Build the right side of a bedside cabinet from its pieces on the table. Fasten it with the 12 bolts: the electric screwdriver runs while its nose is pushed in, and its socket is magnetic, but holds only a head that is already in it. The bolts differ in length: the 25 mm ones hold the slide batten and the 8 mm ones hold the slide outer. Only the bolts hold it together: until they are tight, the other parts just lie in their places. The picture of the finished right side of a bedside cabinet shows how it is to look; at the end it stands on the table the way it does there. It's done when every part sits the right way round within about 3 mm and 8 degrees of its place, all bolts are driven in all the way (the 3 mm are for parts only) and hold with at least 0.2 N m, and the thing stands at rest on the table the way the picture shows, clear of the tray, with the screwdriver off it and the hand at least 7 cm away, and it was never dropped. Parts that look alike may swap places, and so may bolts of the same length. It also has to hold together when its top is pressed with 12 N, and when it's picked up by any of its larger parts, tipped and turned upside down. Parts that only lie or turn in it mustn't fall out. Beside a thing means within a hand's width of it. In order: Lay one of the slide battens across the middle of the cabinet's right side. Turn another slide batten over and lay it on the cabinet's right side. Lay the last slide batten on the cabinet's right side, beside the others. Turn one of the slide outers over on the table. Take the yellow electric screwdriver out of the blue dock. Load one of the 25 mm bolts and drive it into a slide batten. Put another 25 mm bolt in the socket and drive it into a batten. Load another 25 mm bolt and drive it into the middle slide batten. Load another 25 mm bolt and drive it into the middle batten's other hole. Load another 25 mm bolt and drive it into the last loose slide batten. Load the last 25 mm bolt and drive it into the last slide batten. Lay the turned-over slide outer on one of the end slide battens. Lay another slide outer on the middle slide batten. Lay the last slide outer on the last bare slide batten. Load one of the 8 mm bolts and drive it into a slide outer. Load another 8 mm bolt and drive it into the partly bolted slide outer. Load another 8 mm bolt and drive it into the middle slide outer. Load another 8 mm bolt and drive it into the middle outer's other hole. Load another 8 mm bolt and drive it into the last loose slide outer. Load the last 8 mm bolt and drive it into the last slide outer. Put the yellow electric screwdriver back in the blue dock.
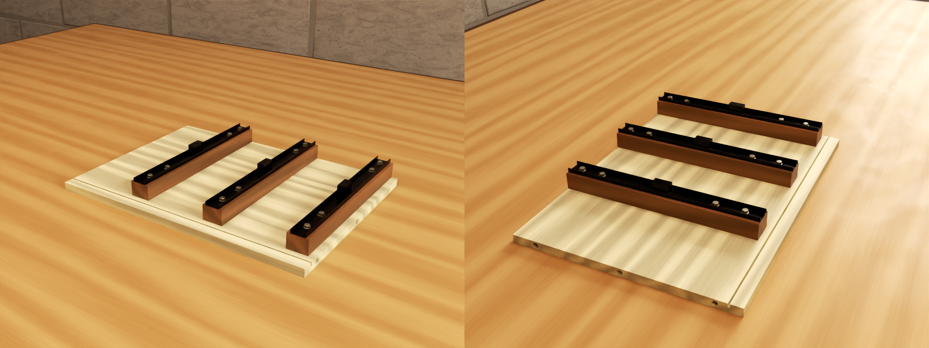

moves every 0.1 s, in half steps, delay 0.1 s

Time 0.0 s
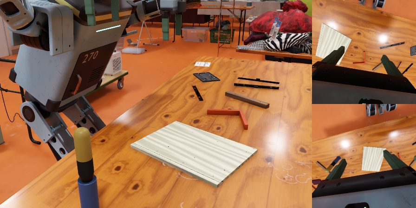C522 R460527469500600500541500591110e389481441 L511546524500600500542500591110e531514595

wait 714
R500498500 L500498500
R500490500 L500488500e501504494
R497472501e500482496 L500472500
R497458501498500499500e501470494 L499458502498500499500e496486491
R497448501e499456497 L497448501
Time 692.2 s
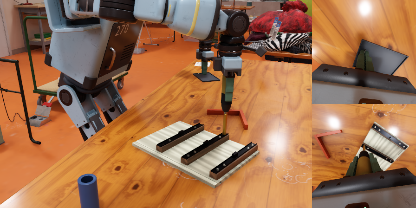C522 R548582462501600500495500400032e475512445 L562618652500600500535500406002e522521703

hold
hold
hold
R498518499
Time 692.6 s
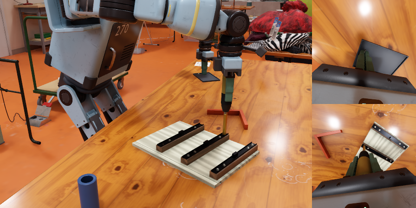C522 R548582462501600500495500400032e475512445 L562618652500600500535500406002e522521703

hold
R500518500
hold
R500520500
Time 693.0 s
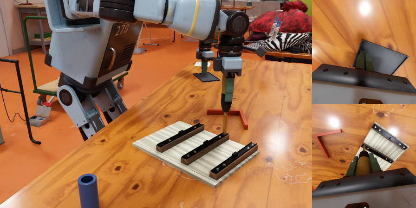C522 R548582462501600500496500400032e474512445 L562618652500600500535500406002e522521703

hold
hold
hold
hold
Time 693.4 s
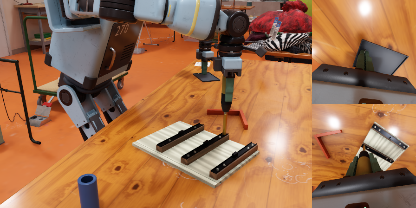C522 R548582462501600500495500400032e475512445 L562618652500600500535500406002e522521703

R500522500
hold
hold
hold
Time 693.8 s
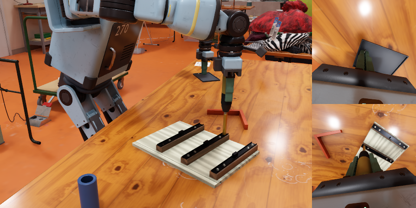C522 R549582462501600500495500400032e475512445 L562618652500600500535500406002e522521703

hold
hold
hold
hold
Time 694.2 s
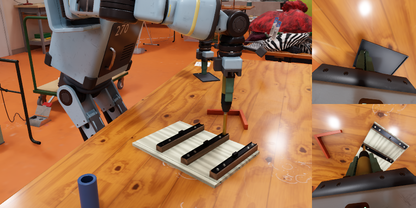C522 R549582462501600500495500400032e475512445 L562618652500600500535500406002e522521703

hold
hold
hold
hold
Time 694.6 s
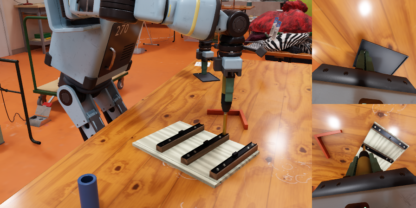C522 R549582462501600500495500400032e475512445 L562618652500600500535500406002e522521703

hold
hold
hold
hold
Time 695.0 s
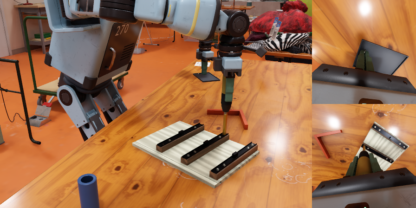C522 R549582462501600500495500400032e475512445 L562618652500600500535500406002e522521703

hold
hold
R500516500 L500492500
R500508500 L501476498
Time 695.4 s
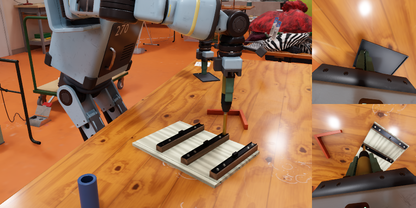C522 R549582462501600499495500400032e475512445 L562618653500600500534500406002e522521703

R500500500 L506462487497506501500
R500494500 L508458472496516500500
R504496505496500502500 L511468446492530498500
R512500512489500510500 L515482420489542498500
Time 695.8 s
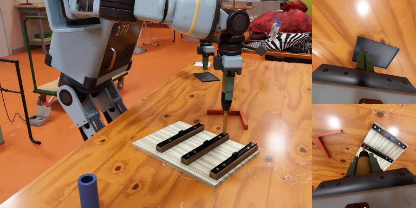C522 R549581462500600499495499400032e475511445 L563610646501600497523497403002e522519703

R520502521481500519500 L518490404486550496500
R526504527477500523500 L520492398484554495500
R527508525476500525500 L518492396485556493500
R527510525476500525500 L518488396486556492500
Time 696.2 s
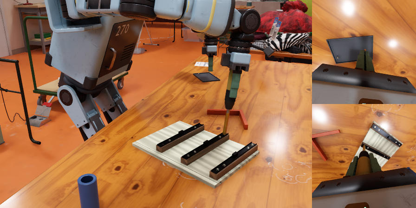C522 R554582467483597482497482402032e490511458 L567607624501599486483486403002e527538697

R523504521480500521500 L517488403486552492500
R514492515485500514500 L515490409486548492500
R506472509 L512492423489540491500
R504452505499498502500 L509492442492530493500
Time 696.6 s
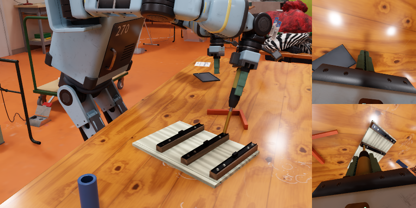C522 R557582470473592472499470404032e499513468 L571605606500597477451480415002e533548688

R510454522515492498500 L511494455494524494500
R525464548537484492500 L509496461494522494500
R533476565551476489500 L510494452492526493500
R536482571558472486500 L510492436490532489500
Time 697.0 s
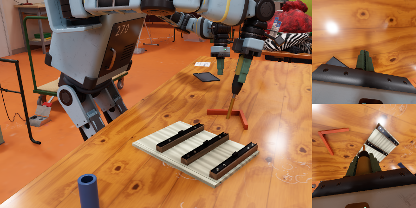C522 R561573477478597487507488401032e498509468 L573604596500596473435479427002e537554681

R537484574560472482500 L514490419488542486500
R536482576561474481500 L516490404486548485500
R536482576558474477500 L517490398485550482500
R535480577557474471500 L520490398485552479500
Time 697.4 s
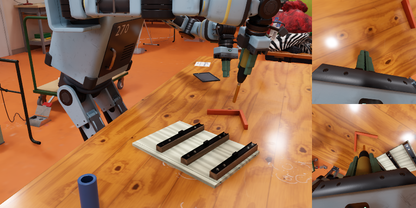C522 R569569493490596527529529409032e498513468 L576601578499593464413481454002e542559669

R534478575556474469500 L520488402486550477500
R534480572556476466500 L516486407485548479500
R529492571545482471500 L515488420487540483500
R523508563531488479500 L512490437490530485500
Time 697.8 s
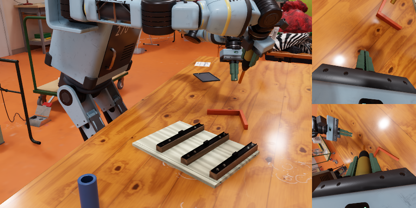C522 R576565509502578562553552433032e498522468 L580599557498589454401493491002e548561653

R514516550519492488500 L508494456493520489500
R505516531 L503498476496512495500
R501508514 L502498489497506498500
R500504504e502496501
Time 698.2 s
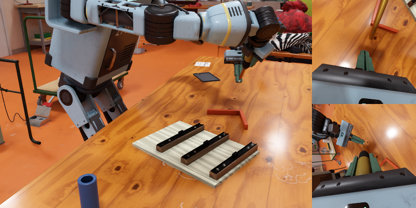C522 R579568518504571571560555442032e500528471 L581598549497587451400499505002e550561645

hold
hold
hold
hold
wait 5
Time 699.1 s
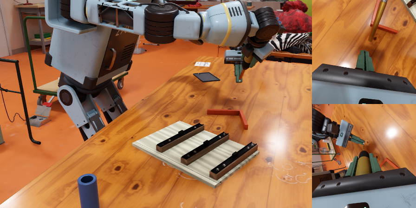C522 R579569519504571571560555442032e500528472 L581598548497587450400500505002e550561645

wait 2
R499498502
R502504508
R505510515
R505512519
R505512519
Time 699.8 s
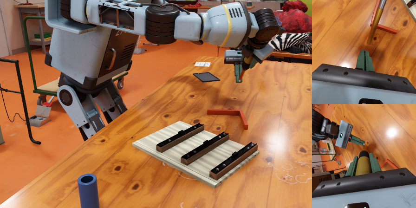C522 R580570521504571571560555442032e500528473 L581598548497587450400500505002e550561645

R504510516 L498500499
R502508513 L498498499
R500506507
R501504503
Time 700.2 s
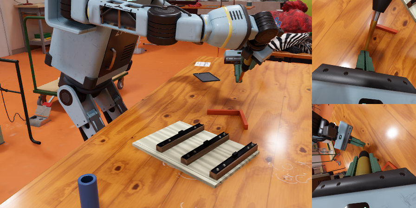C522 R580572524504571571560555442032e502530475 L581597548497587450400500505002e550561645

R502500504
R501498505
R502498504
R503500502
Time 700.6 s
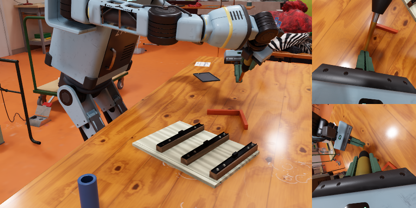C522 R581573525504571570560554442032e502530476 L581598549498587451400500505002e550561645

R503502499 L499500497500502500500
R501504498
R497502498 L498498499
R495500501
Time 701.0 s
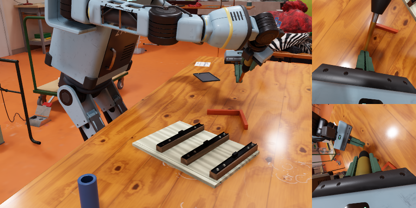C522 R581573524504571571560555442032e502530476 L581598548497587451400500505002e550561645

hold
R497498505
R500498504
R501496505502500501500
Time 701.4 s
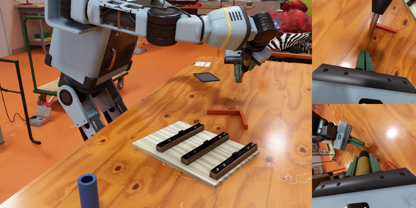C522 R580573525505571570560554441032e501530475 L581598549497587451400500506002e550561645

R502498504501508510500
R502500504502520520500
R501502503504528528500
R501502503504534533500
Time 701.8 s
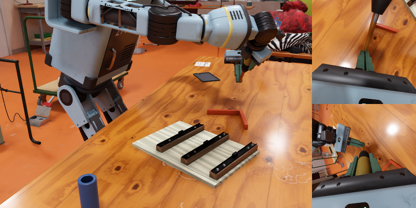C522 R581573525504571570545562435032e502529476 L581598549497587451400500505002e550561645

R501502503503536534500
R502500504502536536500
R502500504502536536500
R500502504502538536500
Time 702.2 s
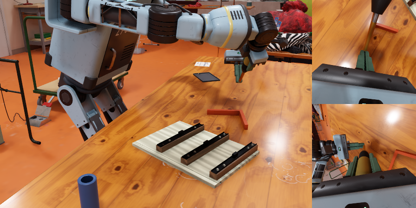C522 R581573525504571570513569429032e502529476 L581598549497587451400500505002e550561645

R500502504503538534500
R501500503503536534500
R501500503502536536500
R500500504502538536500
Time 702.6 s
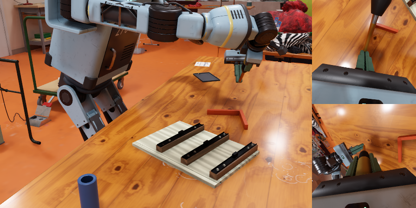C522 R581573525504572570471568432032e502527476 L581598549497587451400500505001e550561645

R500500504503538534500
R501500503503536534500
R501500503502528527500
R501500503502520520500
